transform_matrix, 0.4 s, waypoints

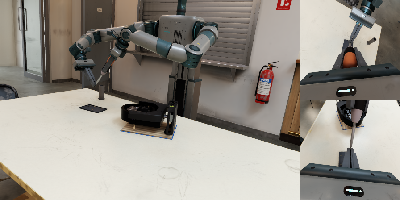R 647 -201 165, 0 69 -73, 100 0 0, 2. L 647 -104 272, 0 -61 -79, -84 -43 34, 35. Base. Camera 1597 917 475, -78 -57 -26, -60 79 8
right matrix: -0.003 1.000 0.003 0.647 0.725 0.000 0.689 -0.201 0.689 0.004 -0.725 0.165; gripper: 0.002
left matrix: 0.548 -0.837 0.000 0.647 -0.661 -0.433 -0.613 -0.104 0.513 0.335 -0.790 0.272; gripper: 0.035
base: 0.000 0.000 0.000

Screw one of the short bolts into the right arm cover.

right matrix: -0.004 1.000 0.004 0.646 0.726 0.000 0.688 -0.201 0.688 0.006 -0.726 0.165; gripper: 0.000
left matrix: 0.549 -0.836 -0.001 0.644 -0.653 -0.428 -0.624 -0.105 0.521 0.343 -0.781 0.270; gripper: 0.025
